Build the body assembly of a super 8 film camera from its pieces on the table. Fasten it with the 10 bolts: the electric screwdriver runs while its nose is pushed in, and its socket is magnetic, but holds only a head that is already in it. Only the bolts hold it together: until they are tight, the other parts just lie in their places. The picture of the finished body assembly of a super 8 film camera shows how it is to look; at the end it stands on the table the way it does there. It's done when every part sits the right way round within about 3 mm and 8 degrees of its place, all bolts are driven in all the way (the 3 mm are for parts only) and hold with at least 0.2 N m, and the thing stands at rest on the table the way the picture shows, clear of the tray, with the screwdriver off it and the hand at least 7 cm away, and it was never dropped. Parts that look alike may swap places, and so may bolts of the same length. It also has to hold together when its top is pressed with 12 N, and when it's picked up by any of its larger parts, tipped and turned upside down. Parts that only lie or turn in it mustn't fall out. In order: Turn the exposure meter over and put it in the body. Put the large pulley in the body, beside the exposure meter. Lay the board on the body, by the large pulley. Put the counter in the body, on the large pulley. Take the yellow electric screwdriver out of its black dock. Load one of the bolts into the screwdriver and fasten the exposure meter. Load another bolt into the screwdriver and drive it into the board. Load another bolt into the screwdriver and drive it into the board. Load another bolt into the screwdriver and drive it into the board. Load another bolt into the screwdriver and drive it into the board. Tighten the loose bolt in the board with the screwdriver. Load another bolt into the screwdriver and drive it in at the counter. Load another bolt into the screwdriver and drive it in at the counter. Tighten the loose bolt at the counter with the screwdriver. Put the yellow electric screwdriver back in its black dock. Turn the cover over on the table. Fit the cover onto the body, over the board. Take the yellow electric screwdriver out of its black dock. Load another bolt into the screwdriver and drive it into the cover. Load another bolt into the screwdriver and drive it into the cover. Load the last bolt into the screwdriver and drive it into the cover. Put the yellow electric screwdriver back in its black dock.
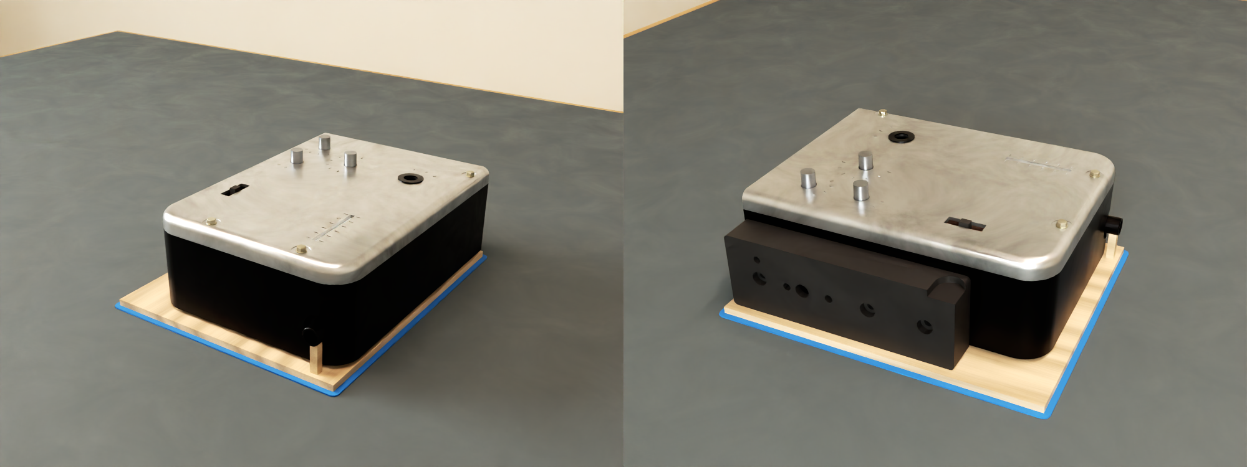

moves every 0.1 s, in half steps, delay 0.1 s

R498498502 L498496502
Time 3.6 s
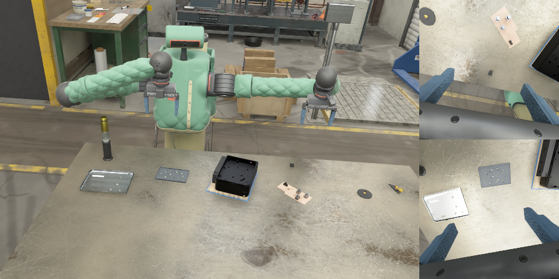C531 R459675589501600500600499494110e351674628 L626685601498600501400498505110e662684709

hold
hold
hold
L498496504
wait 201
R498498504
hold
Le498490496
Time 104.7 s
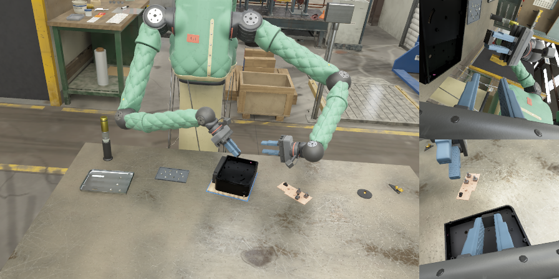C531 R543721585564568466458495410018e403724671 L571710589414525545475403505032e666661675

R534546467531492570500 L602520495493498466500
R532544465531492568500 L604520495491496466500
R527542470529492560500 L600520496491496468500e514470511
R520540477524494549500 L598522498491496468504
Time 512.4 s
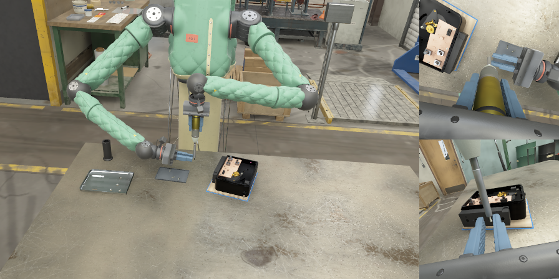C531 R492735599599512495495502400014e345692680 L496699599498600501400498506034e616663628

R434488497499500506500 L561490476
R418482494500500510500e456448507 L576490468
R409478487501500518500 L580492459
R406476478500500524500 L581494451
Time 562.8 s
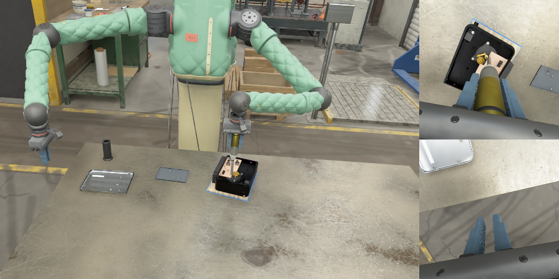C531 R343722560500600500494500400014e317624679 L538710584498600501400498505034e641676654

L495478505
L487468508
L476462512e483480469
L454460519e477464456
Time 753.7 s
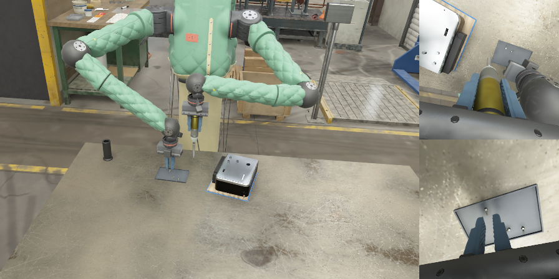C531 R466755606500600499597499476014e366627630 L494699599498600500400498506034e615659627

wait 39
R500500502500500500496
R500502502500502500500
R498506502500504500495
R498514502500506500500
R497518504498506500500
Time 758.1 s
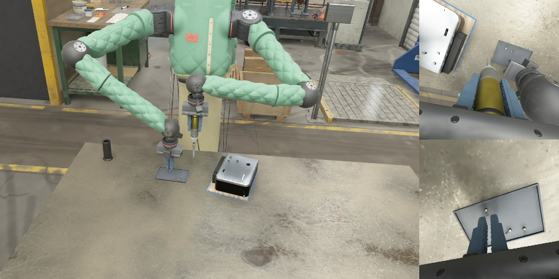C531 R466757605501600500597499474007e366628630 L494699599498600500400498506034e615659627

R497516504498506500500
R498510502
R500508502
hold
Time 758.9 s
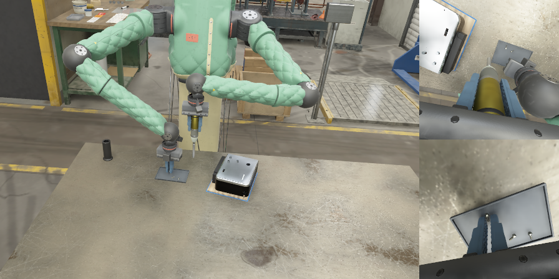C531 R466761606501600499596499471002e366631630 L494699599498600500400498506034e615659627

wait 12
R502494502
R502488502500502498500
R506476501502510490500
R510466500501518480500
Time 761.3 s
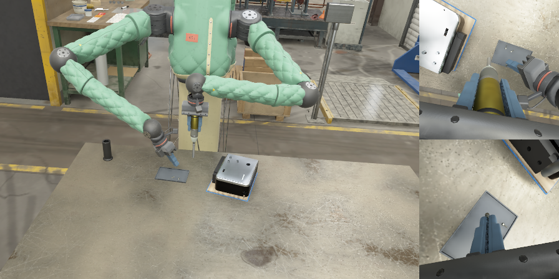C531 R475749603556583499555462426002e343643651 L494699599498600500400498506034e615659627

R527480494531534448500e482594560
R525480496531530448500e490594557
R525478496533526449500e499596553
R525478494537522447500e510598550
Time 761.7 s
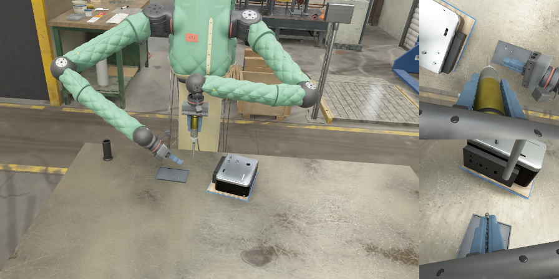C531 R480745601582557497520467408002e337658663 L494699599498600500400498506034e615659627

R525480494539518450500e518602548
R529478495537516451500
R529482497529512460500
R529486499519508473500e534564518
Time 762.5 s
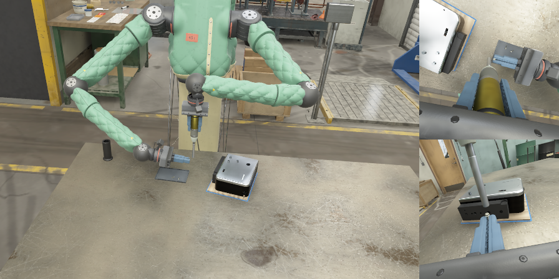C531 R490739599599513495494501400002e343686677 L494699599498600500400498506034e615659627

hold
hold
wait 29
R504496501
R508496501
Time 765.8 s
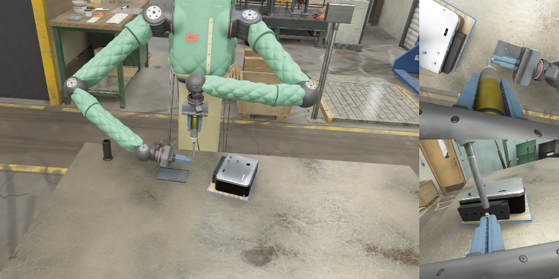C531 R490739599599513495495502400002e344686676 L494699599498600500400498506034e615659627

R512496500
R514496500
R516496501
R512494502
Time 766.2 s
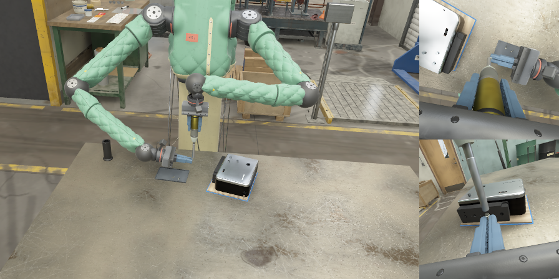C531 R492739599599513495495502400002e345687675 L494699599498600500400498506034e615659627

hold
R502492500
R502490500
R502488502
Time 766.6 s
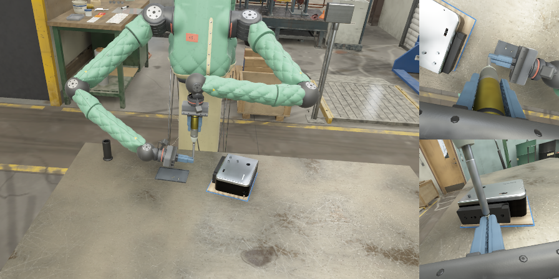C531 R494738599599513495495502400002e345687674 L494699599498600500400498506034e615659627

R502484502
R502482502
R502482502
R502484502
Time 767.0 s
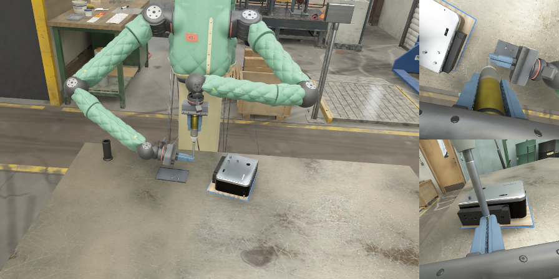C531 R494737599599514495494502400002e345685674 L494698599498600501400498506034e615659626

R502486502
hold
hold
hold
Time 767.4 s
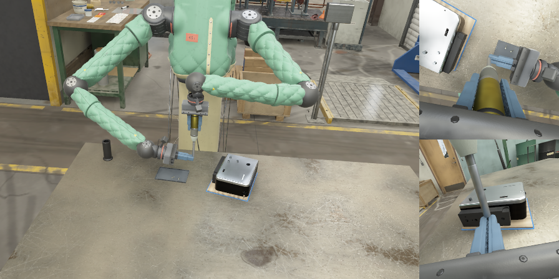C531 R493735599599514495494501400001e344685674 L494698599498600500400498505034e615659626

hold
hold
hold
hold
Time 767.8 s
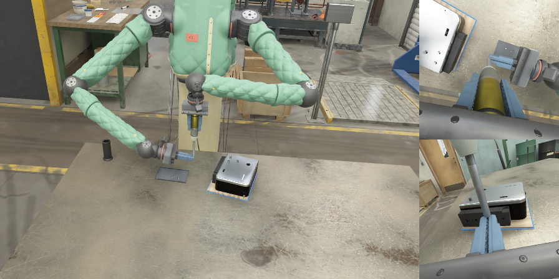C531 R493735599599514495494501400002e344684674 L494698599499600500400499505034e615658626

hold
hold
hold
R502494502500500498515
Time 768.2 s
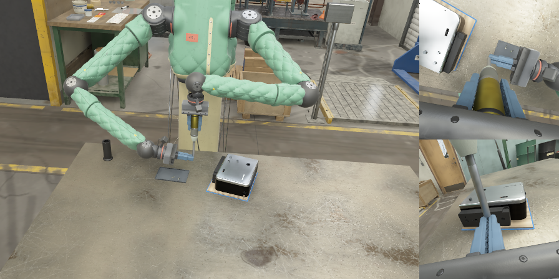C531 R493735599599514495494502400002e344685674 L494698599499600500400498506034e615658626

R502494502500500498512
hold
hold
hold
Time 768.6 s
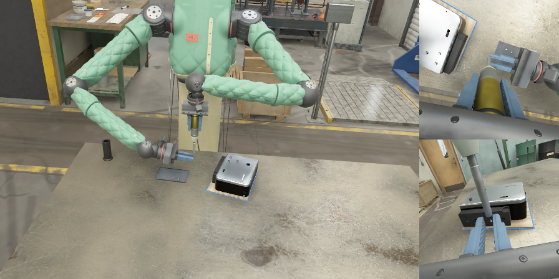C531 R493735599599513495494502400014e344685674 L494698599500600500400500506034e615658626

hold
hold
hold
hold
hold
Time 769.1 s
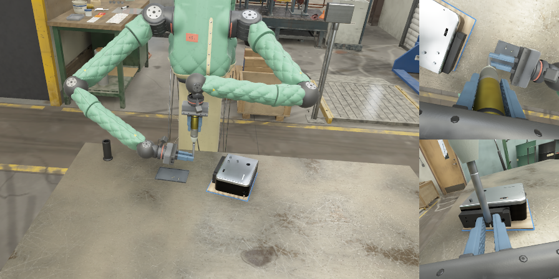C531 R493735599599513495494502400014e344685674 L494699599498600500400498506034e615659627

hold
hold
hold
hold
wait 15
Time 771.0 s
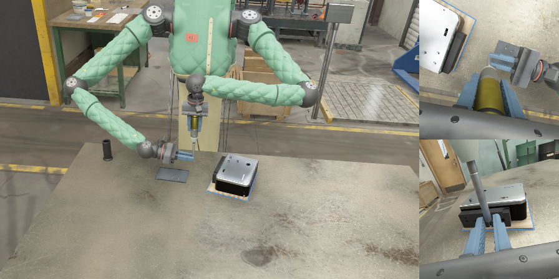C531 R493735599599513495494502400014e344685674 L494699599498600500400498506034e615659627

hold
hold
hold
hold
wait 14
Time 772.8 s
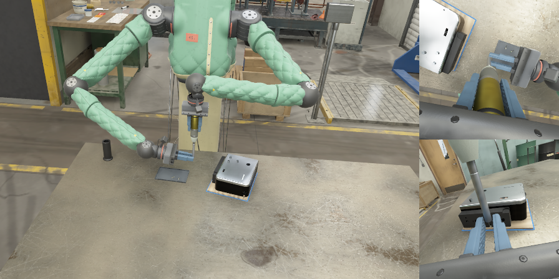C531 R493735599599513495494502400014e344685674 L494699599498600500400498506034e615659627

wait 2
R500498502 L504494501
R496500501 L510492502
R488502500497500504500 L524492504
R480504499496500510500 L542492505
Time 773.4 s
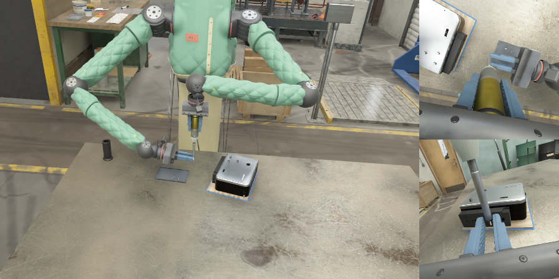C531 R493735599599513495494502400014e344685675 L494699599498600500400498506034e616659627

R474508498492498521500 L564492507
R472516499490494535500 L582492510
R470520495486494544500e490410441 L593492514
R475522494483492550500e501408435 L593494512
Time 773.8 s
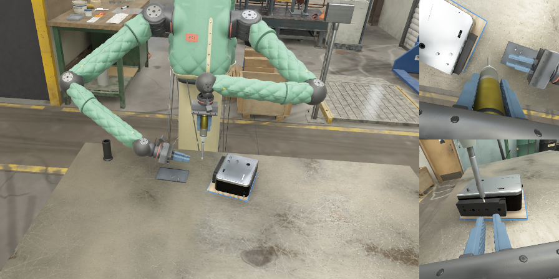C531 R488738598596527496496496400014e340675670 L506698600498600500400498506034e627657633

R481522495485490550500e514406427 L586494508
R479518492485488552500e526396417 L584494510
R479520494487486555500e538400419 L585496512
R475522494486486559500e548408421 L589496515
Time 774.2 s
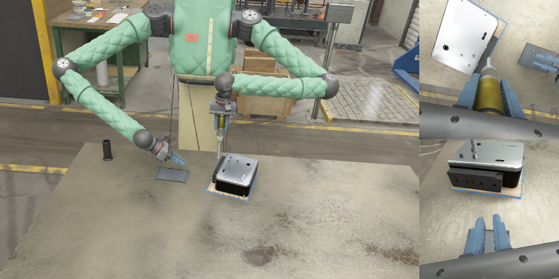C531 R483743597581558496506485401014e341654657 L525698602498600500400498506034e643654644

R473524493487482563500 L595494514
R471528493489478565500 L599500513
R469526491491476567500 L604500511e565470570
R466528494493478568500 L602504511
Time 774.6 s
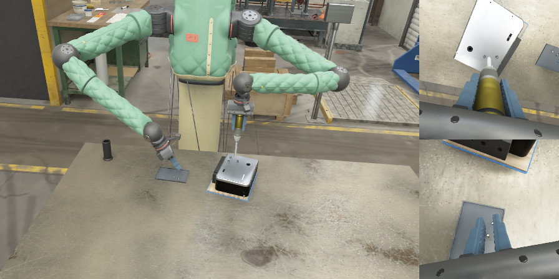C531 R477748595550587498526483405014e352633641 L545698604498600500400498506034e659649658

R468522497496478560500 L589504511
R472518497500482551500e577492454 L571506510
R480514501500486536500e551518472 L547508510500500498500
R487510504500492522500 L527508509
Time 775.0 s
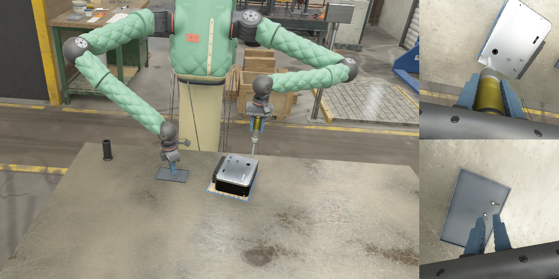C531 R470753593510599499545494411014e368624628 L564700606498600500400498506034e671643673

R493506505500496510500 L509508506
L502500502
hold
hold
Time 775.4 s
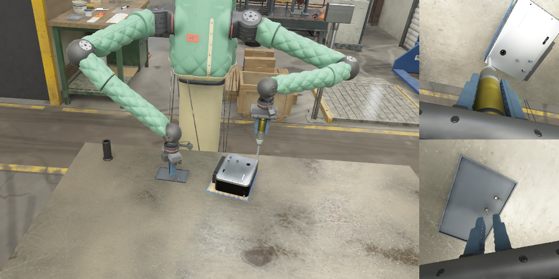C531 R469755593500600499549499413014e372625626 L568703607498600501400498506034e673643677

R500496502
hold
hold
hold
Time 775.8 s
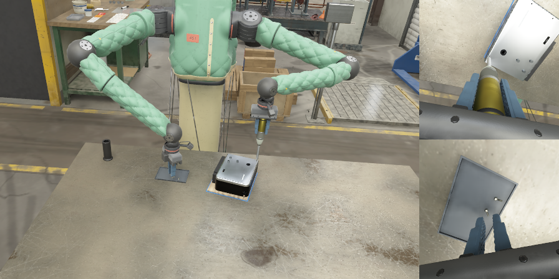C531 R469755593500600499549499413014e372625626 L569703607498600500400498505034e673643677

hold
hold
hold
hold
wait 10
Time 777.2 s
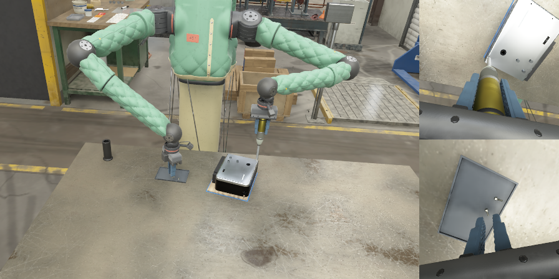C531 R469755593500600499549499413014e372626626 L568703607498600500400498506034e673643677

hold
hold
hold
hold
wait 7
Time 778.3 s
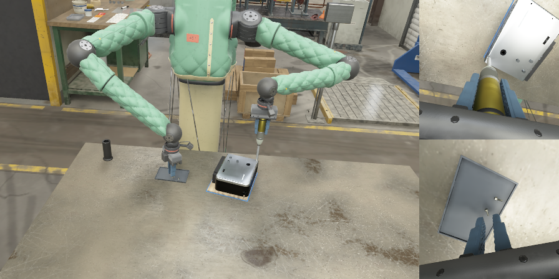C531 R469755593500600499549499413014e372626626 L568703607498600500400498506034e673643677

hold
hold
hold
hold
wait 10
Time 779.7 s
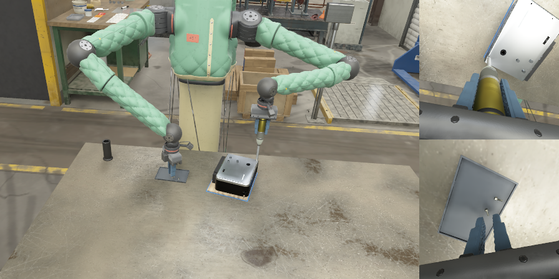C531 R469755593500600499549499413014e372626626 L568703607498600500400498506034e673643677

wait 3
R500498502500500500495
R497500504500498500500 L500496502
R497504504500496500494 L500498502
R497510504500492500500 L498500500
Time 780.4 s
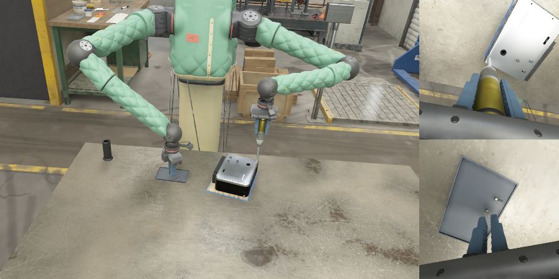C531 R469756593500600499550499413006e372626626 L569703607498600500400498506034e673643677

R500516502500488500500 L498500500
R498516502500488500500 L498502500
R496514501500492500500 L498502502
R496510501 L497500504
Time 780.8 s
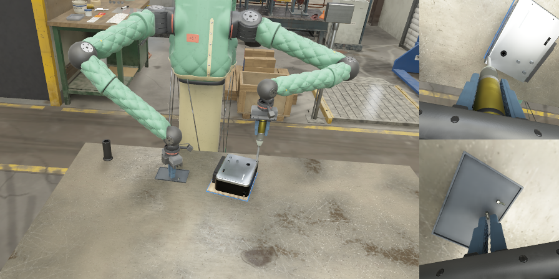C531 R469759593500600499556500417006e373627626 L569704606498600501400498506034e673644677

R498508502 L497498504
L498500502
R497504504500500500494 L498500502
L498500502
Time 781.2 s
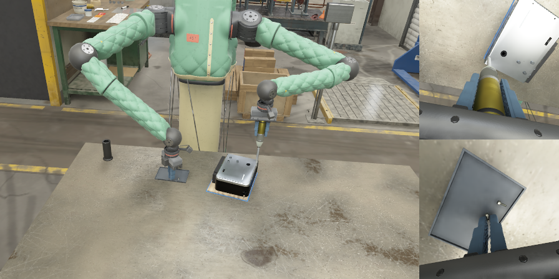C531 R469761593500600499557500418006e373629626 L569706607498600500400498506034e672644677

L498498502
L498498502
hold
hold
hold
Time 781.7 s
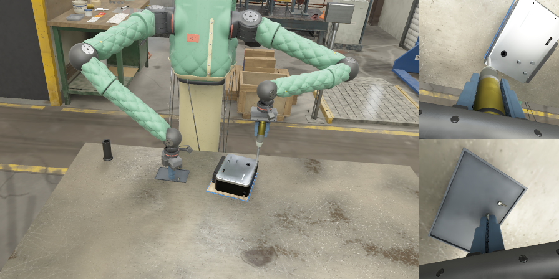C531 R469761593500600499557500418002e373629626 L568706606499600501400499506034e672644677

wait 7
L497500504
L497502504
L498502502
L498502502
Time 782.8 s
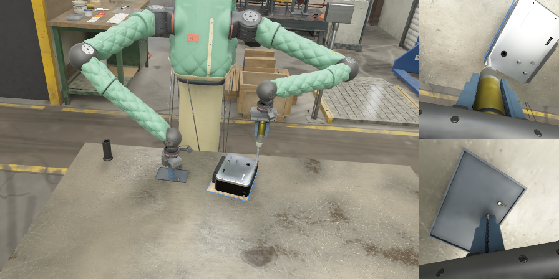C531 R469761593500600499557500418002e373629626 L568706607499600500400499506034e672644677

L498502502
L498504502
hold
hold
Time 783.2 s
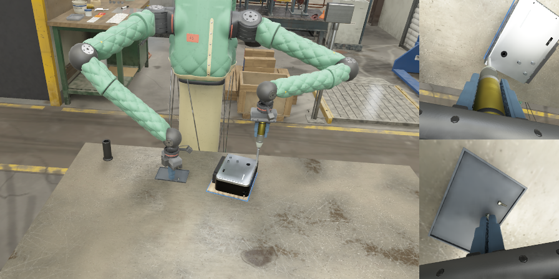C531 R469761593500600499557500418002e373629626 L568707606499600501400499505034e672645677

hold
L497504504
hold
hold
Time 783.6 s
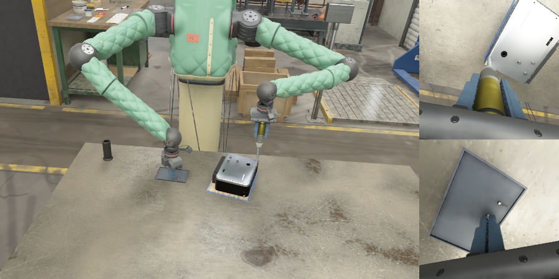C531 R469761593500600499557500418002e373629626 L568707607499600501400499506034e672645677

hold
hold
L498504502
hold
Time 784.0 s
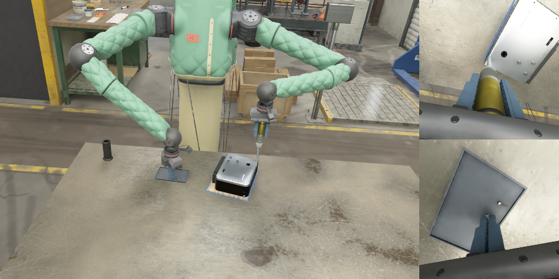C531 R469761593500600499557500418002e373629626 L568707607499600501400499505034e672645677

hold
hold
hold
hold
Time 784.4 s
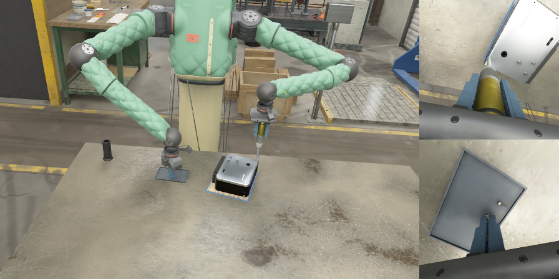C531 R469761593500600499557500418002e373629626 L568707606499600501400499505034e672645677

hold
L497504504
hold
hold
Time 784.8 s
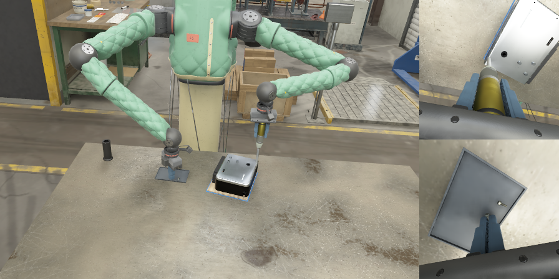C531 R469761593500600499557500418002e373629626 L568707607499600501400499505034e672645677

hold
L498504502
hold
hold
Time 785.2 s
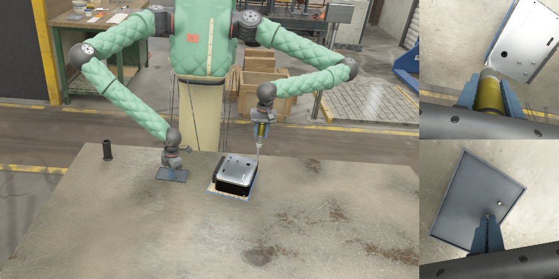C531 R469761593500600499557500418002e373629626 L568707606499600501400499505034e672645677

L497504504
hold
hold
L498504502
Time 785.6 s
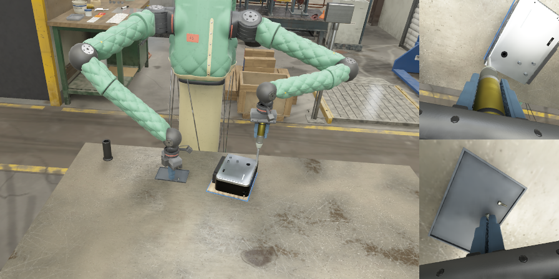C531 R469761593500600499557500418002e373629626 L568708607499600500400499505034e672645677

hold
hold
L497504504
hold
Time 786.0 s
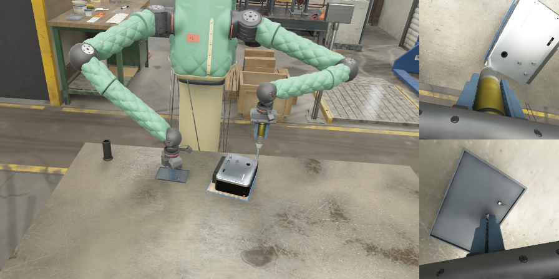C531 R469761593500600499557500418002e373629626 L568708606499600501400499505034e672645677

hold
L498504502
hold
L497506504
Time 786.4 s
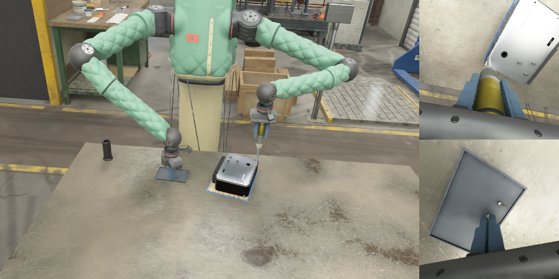C531 R469761593500600499557500418002e373629626 L568708606499600501400499505034e672645677

hold
L497504504
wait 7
L498506502
hold
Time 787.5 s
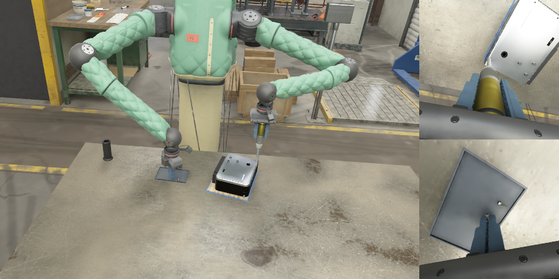C531 R469761593500600499557500418002e373629626 L568708607499600500400499505034e672645677

hold
hold
hold
hold
